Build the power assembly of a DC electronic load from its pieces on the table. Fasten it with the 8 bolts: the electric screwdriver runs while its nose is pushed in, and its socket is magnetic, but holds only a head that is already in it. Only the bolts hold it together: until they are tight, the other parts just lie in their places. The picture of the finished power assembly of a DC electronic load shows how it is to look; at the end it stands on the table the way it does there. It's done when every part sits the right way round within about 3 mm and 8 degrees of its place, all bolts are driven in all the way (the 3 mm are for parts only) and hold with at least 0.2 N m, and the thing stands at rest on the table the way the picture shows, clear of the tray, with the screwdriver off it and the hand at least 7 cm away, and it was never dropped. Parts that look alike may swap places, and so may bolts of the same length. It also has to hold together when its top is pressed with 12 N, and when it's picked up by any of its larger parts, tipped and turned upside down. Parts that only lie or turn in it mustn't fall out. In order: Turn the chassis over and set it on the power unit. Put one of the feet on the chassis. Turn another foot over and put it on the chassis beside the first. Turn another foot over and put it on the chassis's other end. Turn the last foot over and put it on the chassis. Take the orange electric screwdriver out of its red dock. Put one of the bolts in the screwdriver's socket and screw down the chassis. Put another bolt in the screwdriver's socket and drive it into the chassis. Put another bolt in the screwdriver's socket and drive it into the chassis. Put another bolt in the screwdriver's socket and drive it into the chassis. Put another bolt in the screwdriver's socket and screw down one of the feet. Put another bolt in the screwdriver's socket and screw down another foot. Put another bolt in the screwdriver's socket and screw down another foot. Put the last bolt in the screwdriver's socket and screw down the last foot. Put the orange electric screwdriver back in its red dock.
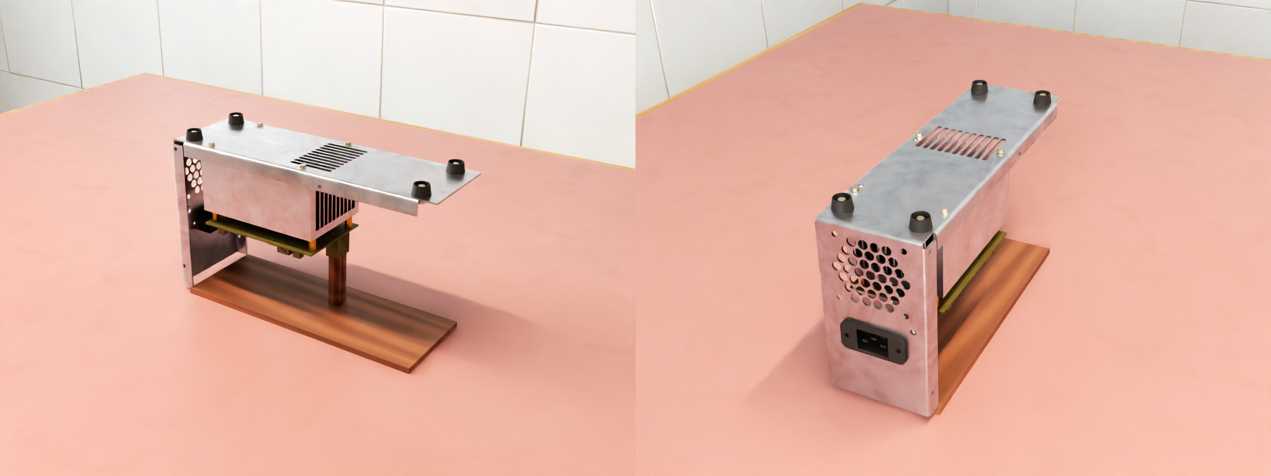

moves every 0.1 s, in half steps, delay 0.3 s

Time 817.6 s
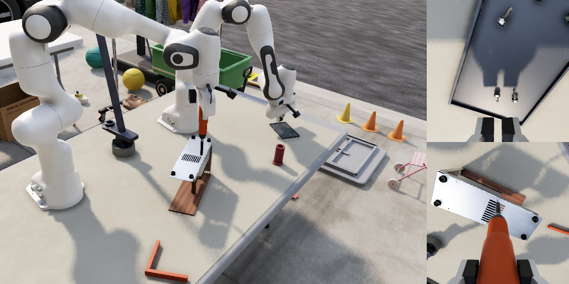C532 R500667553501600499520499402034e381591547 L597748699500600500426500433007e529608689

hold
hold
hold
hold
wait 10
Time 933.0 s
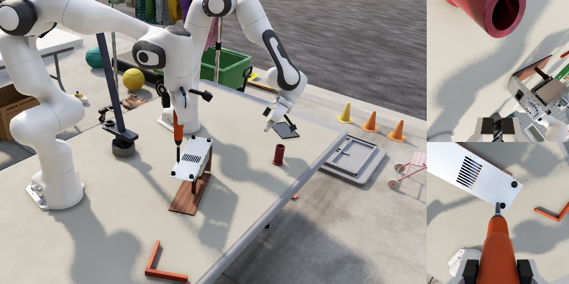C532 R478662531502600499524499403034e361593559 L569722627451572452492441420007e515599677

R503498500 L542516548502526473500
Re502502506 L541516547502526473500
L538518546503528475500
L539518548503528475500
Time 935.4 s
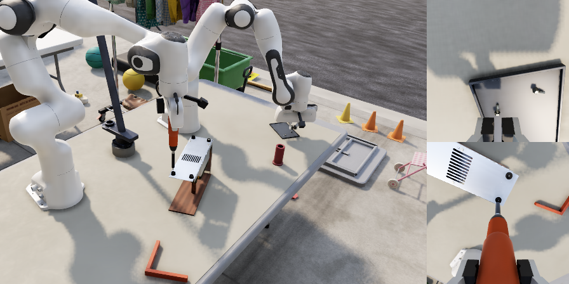C532 R476665529501600498520498402034e361594560 L612747680499600500401499487007e535613685

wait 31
L500502500
R500502500 L500510500502502499500
R502506499 L500518500
R502508499 L502520499500502500500
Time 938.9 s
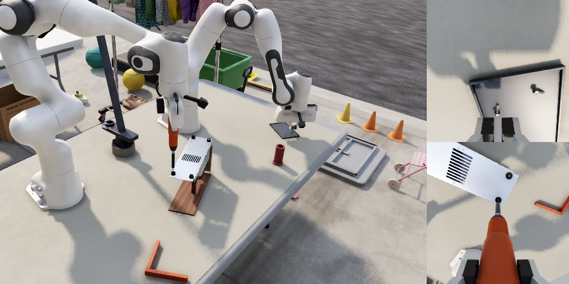C532 R476665529501600498520498402034e361594560 L612747680499600500401499487007e535612685

R500506500 L503518500
R500506500 L500514500
R500506500 L497510500
R500504500 L499506498
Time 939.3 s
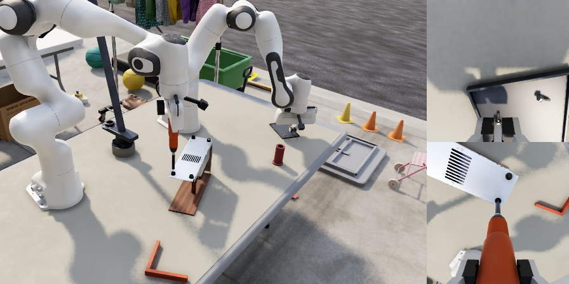C532 R476667528501600498520498402034e361594560 L612751680499600500401499489007e536614685

R500502500 L498508501
R500502500 L501506502
R500502500 L500506503
R500502500 L500504500
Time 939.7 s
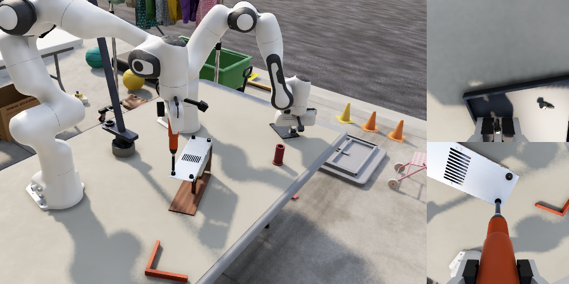C532 R476668528501600498520498402034e362593560 L612753680499600500401499489007e538616685

R500502500 L498504501
L500502500
R500500500
hold
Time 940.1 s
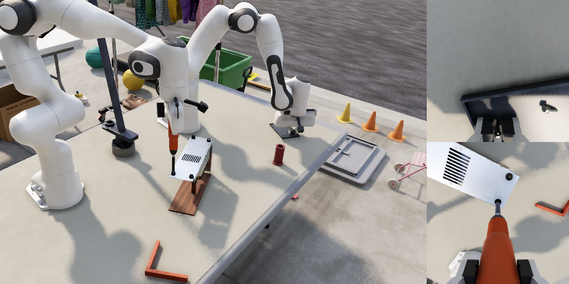C532 R476669528501600498520498402034e362593560 L612754680499600500401499489007e539616685

L502502499500500500493
hold
hold
hold
hold
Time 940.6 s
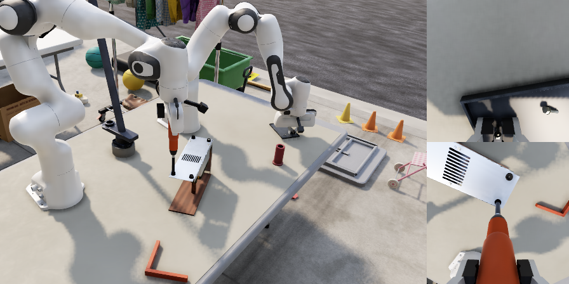C532 R476669528501600498520498402034e362593560 L612754680499600500401499489007e539617685

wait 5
L498500501
L498496501
L501490502
L503480500
L502474499
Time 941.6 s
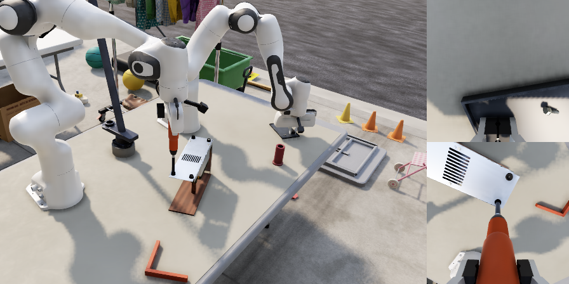C532 R476669528501600498520498402034e362593560 L612754680499600500401499489002e539617685

L500482500
L500494500
hold
hold
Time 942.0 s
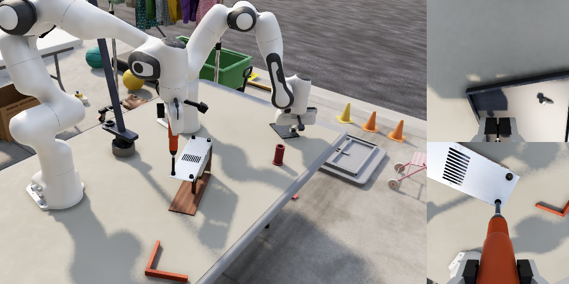C532 R476669528501600498520498402034e362593560 L612751680499600500401499489002e537614685

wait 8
R501498502
hold
R504500502
R503502500
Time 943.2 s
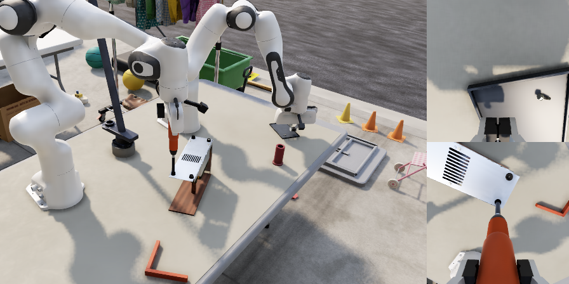C532 R476669528501600498520498402034e362593560 L612750680499600500401499489002e536614685

hold
hold
R500500500
R498502501
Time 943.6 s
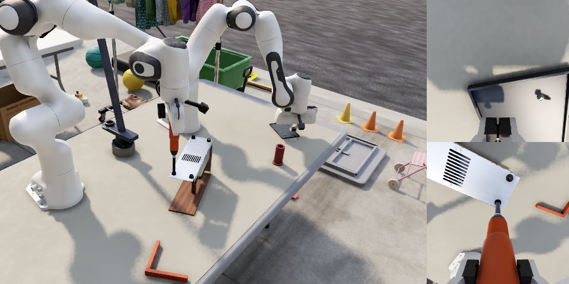C532 R477670529501600498520498402034e362593559 L612750680499600500401499489002e536614685

hold
hold
R500502500
hold
hold
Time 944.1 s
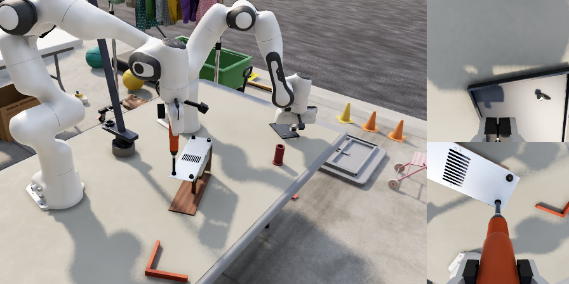C532 R477670529501600498520498402034e362593560 L612750680499600500401499489002e536614685

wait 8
R497502500
hold
R494500499
hold
R497500500
R498500501
R500500503
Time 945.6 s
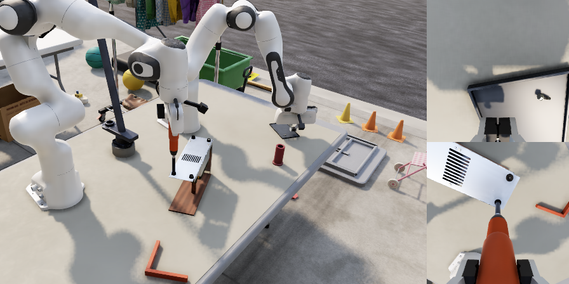C532 R476670529501600499520498402034e362593560 L612750680499600500401499489002e536614685

R502500503
R504500502
R504500499
R504500499
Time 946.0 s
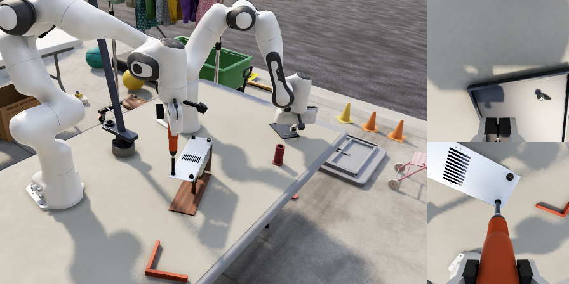C532 R476670529502600498520498402034e361594560 L612750680499600500401499489002e536614685

R502500499502500499500
hold
R499500498
hold
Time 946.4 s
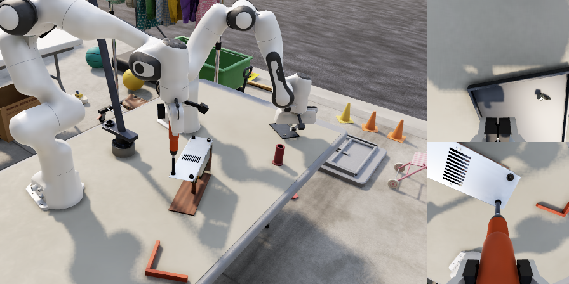C532 R477670529500600498520498402034e362593559 L612750680499600500401499489002e536614685

hold
hold
hold
hold
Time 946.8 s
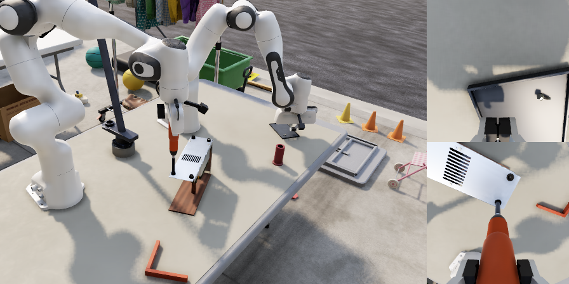C532 R476670529501600499520499402034e362593559 L612750680499600500401499489002e536614685

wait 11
L496492495498498501500
R500502500 L489480489497492502500
R498504501 L480470477495484506500
R498506501 L471470462491476512500
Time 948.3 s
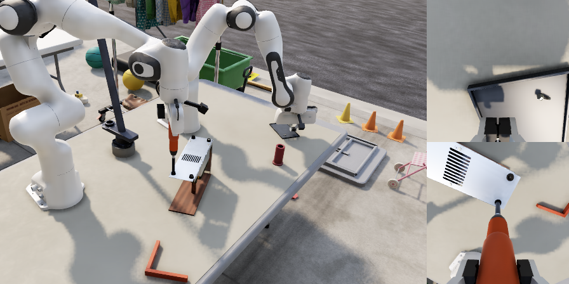C532 R476670529501600499520499402034e362593559 L612750680499600500401499488002e536614685

R500508503 L462476454489472516500
R500510503 L461480452488470517500
R498510501 L461480452489470519500
L462480454490470520500
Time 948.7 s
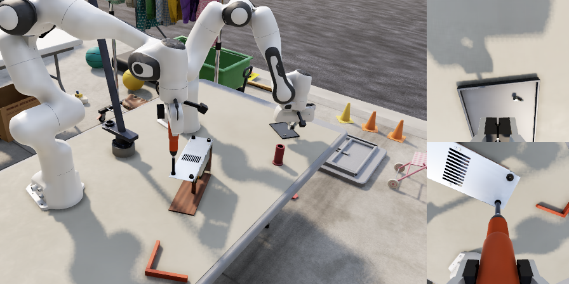C532 R476670529501600498520498402034e362593560 L607744674494600495403492475002e532610685

R500508500 L462480454490470520500
L462480454490470520500
L462478451493470520500
R498508501 L461478449494470522500
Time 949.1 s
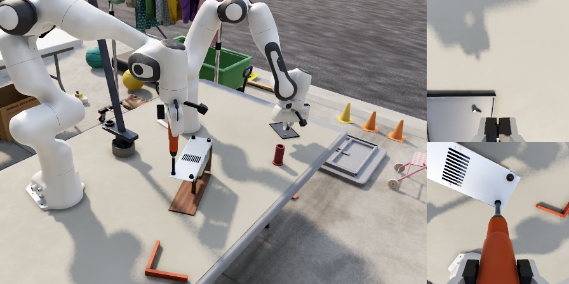C532 R476671529501600498520498402034e362593560 L599740664483597485413478455002e528607683

L458478449493472523500
L459478450494472525500
L461480452495472524500
R500508500 L461480449497472525500
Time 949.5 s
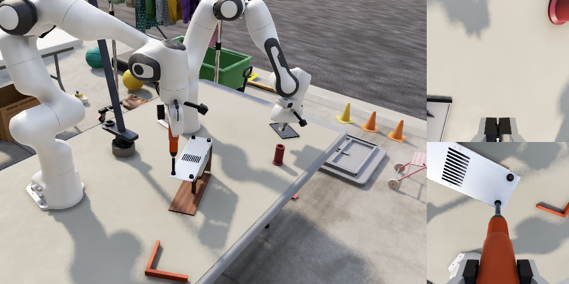C532 R476671529501600498520498402034e362593559 L591736654474593475430464439002e524604682

L461480449497474525500
L462480451498474527500
L462478451498474527500
R500508500 L462480451498476527500
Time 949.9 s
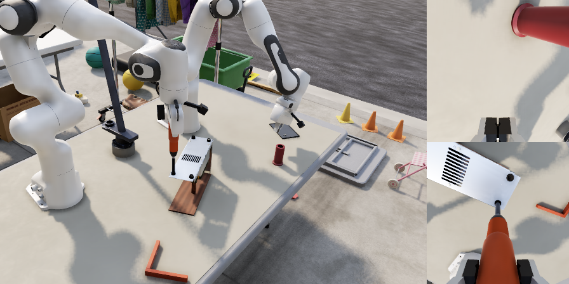C532 R476671529501600498520498402034e362593560 L582732644464587465451451428002e521602680

L461480452501476527500
L460480455502476529500
L462480454502476529500
L464480452500478530500
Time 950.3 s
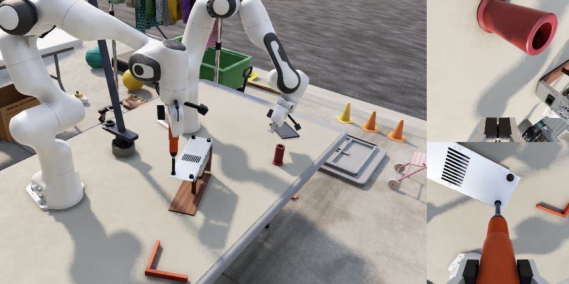C532 R476671529501600498520498402034e362593559 L574727633455579457476443421002e519601678

L464480452500480530500
R498508501 L462478454502480529500
L461478452503480530500
R500508500 L459480453504480532500
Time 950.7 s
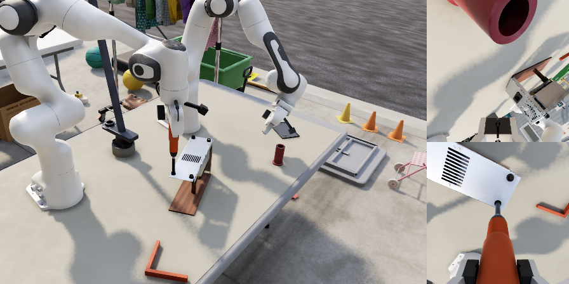C532 R476671529501600498520498402034e362593559 L566723623448569450502442418002e517600677

L459480453504482532500
L461480452504484532500
L461478452504484532500
L462480454504484535500
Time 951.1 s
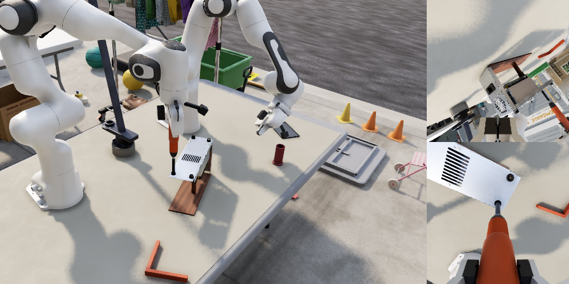C532 R476672529501600498520498402034e362593559 L558719613442558443527448419002e516600675

R500508500 L462478454506486534500
L462478454506486534500
L462476454506488534500
L463478455507488535500
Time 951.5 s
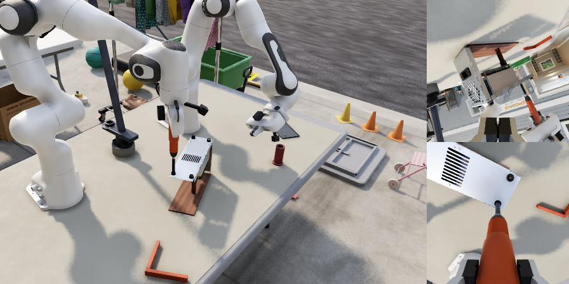C532 R476672529501600498520498402034e362593559 L550714603436546438548460422002e516600674

L462480454507490535500
L461480452507490535500
R498508501 L457484450507492532500
L451488446506494528500
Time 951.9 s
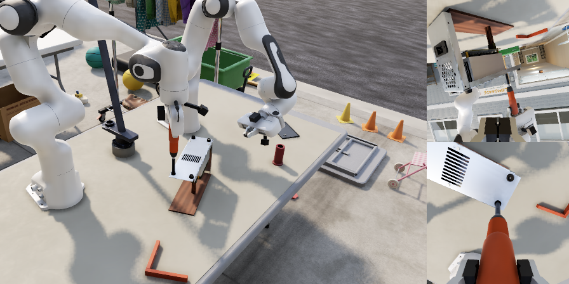C532 R476672529501600498520498402034e363593559 L542709593432533434562478425002e516601671

L451494449505496519500e507506490
L460502460502498509500
L472504473500498503500
L487504487
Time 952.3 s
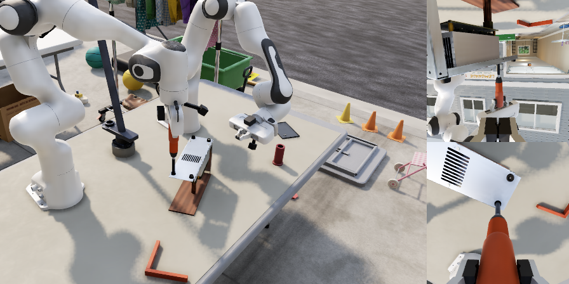C532 R476672529501600498520498402034e362593559 L533706582430521432569497428002e517602669

hold
hold
hold
hold
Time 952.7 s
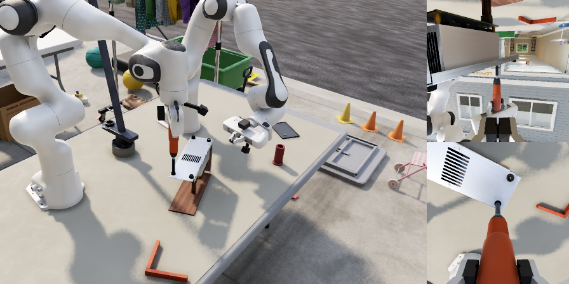C532 R476672529501600498520498402034e362593559 L528707577430519431570499428002e517602667

hold
hold
hold
hold
hold
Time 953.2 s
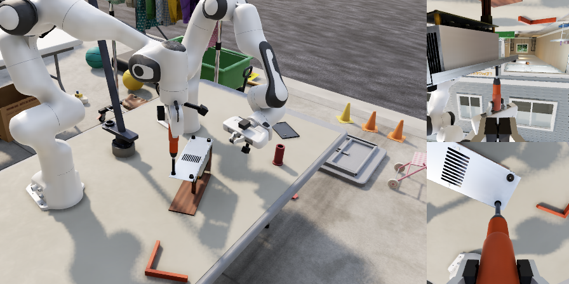C532 R476672529501600498520498402034e362593559 L528707578430519431570499428002e517602667

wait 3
R500500500
R501482502
R504464505502502499500
R515452516502508499500
R530454530500518500500
R545470546498526501500
R557484555500532500500
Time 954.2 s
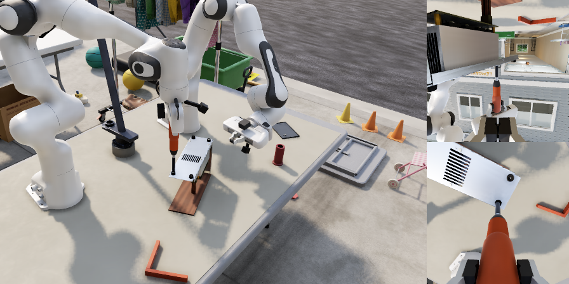C532 R477669529501600499519499402034e362593560 L528707578430519431570499428002e517602667

R562490558500534500500
R565490559502534499500
R567490557502534499500
R567490557502534499500
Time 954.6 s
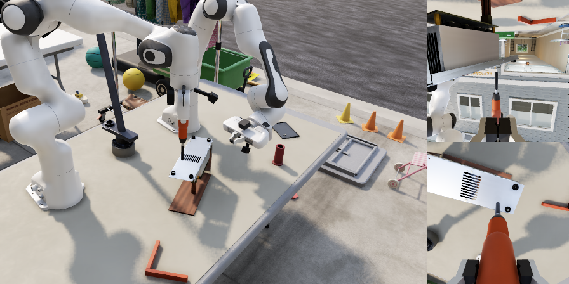C532 R485662538501600498502498400034e367593558 L528707577430519431570499428002e517602667

R565490559502534499500
R563490560502534499500
R563492560500534500500
R562490558500534500500
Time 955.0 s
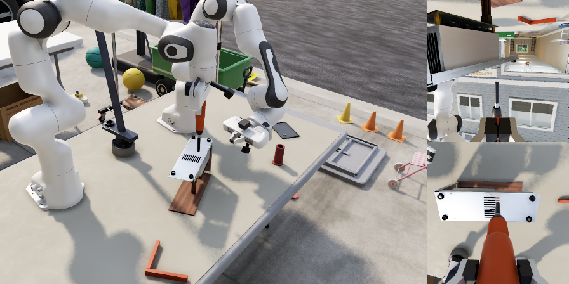C532 R499660549500600498476498403034e379592552 L528707578430519431570499428002e517602667

R563490560502534499500
R564488557502534499500
R561488557502532499500
R555488551502528499500
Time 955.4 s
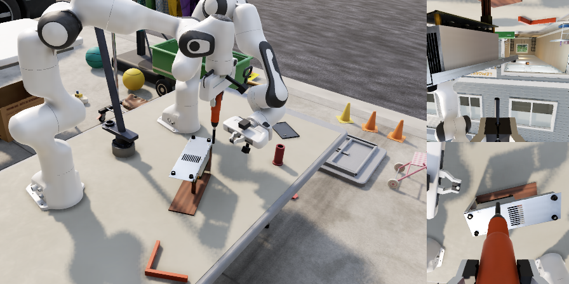C532 R512658562500600498452498412034e393593543 L528707577430520431570499428002e517602667

R543492540502522499500
R529498525502516499500e540522492
R513498513
R504498505
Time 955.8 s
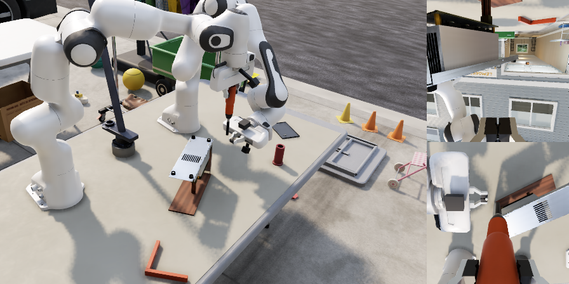C532 R524656573500600498432499426034e409600536 L528707577430520431570499428002e517602667

hold
hold
hold
hold
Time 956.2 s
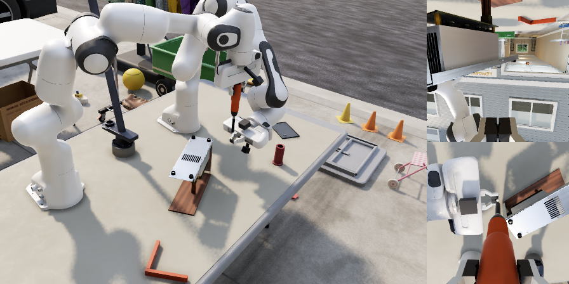C532 R528656577500600499427500431034e415603535 L528707578430519431570499428002e517602667

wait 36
Re495496516
Re491494524
Re489494526
hold
Re495498514
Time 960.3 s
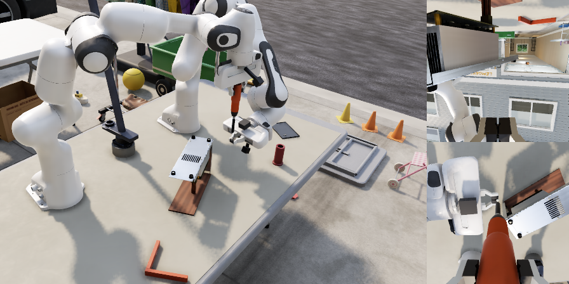C532 R528656577500600499427499431034e414603536 L528707578430519431570499428002e517602667

hold
hold
hold
hold
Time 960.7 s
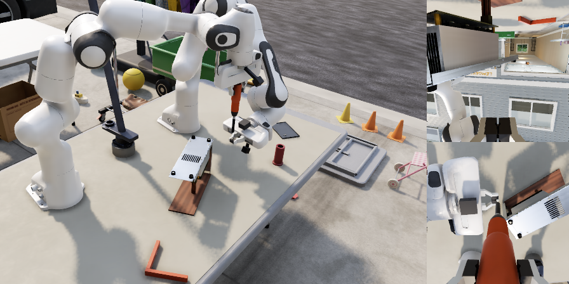C532 R528656577500600499427500431034e413602540 L528707577430519431570499428002e517602667

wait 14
R500504500
R500510500
R500516500
R500516500
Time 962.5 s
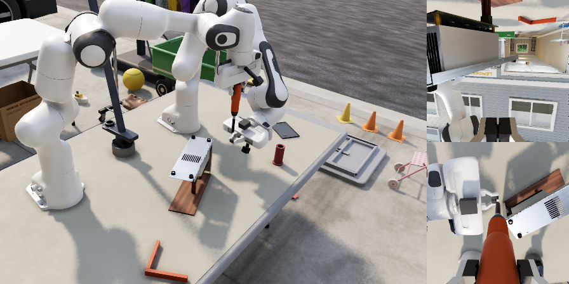C532 R528656577500600499427500431034e413601540 L528707578430519431570499428002e517602667

R501516502
R501514502
R500512500
R500506500 L500498500
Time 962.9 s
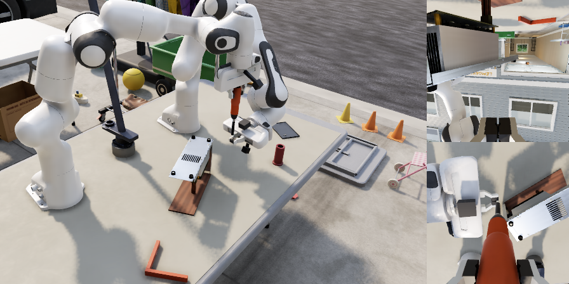C532 R528659577500600499427500431034e413602540 L528707578430519431570499428002e517602667

R500504500
R500502500
R500502500
R500502500
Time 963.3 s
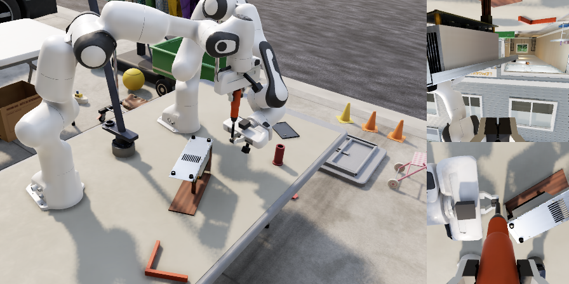C532 R528662577500600499427500431034e413602540 L528707578430519431570499428002e517602667

hold
R500502500
R500502500
hold
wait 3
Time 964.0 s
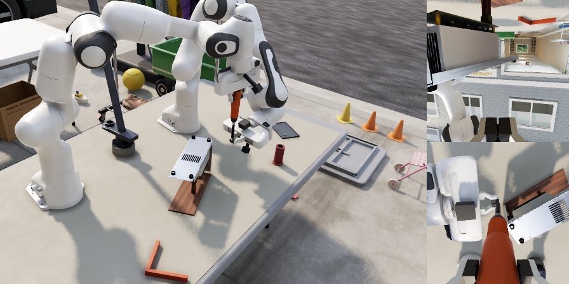C532 R528663577500600499427500431034e413602540 L528707577430520431570499428002e517602667

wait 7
R499502498499482498500
R497502500499454498500
R499500498500438500500
R502500499500434500500
R502500499500434500500
R501498502499434498500
R501498502499434498500
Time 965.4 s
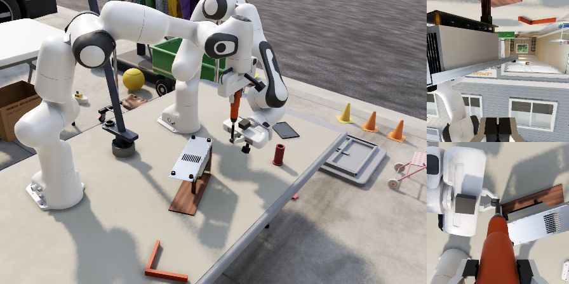C532 R528663577501600499449500414034e413601540 L528707577430520431570499428002e517602667

R502498503500436500500
R501498502500436500500
R497498502499434498500
R497498502500434497500
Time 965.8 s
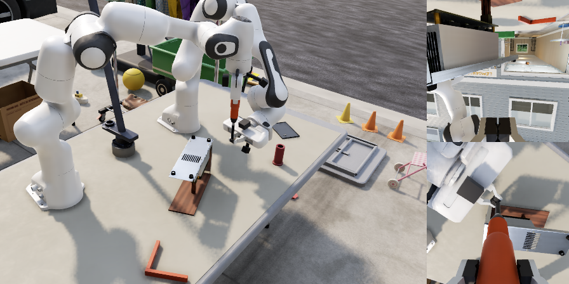C532 R528663577502600499496499400034e413602539 L528707577430519431570499428002e517602667

R499498498500436500500
R502498499501436502500
R503498500501436502500e511506484
R501498502500436500500
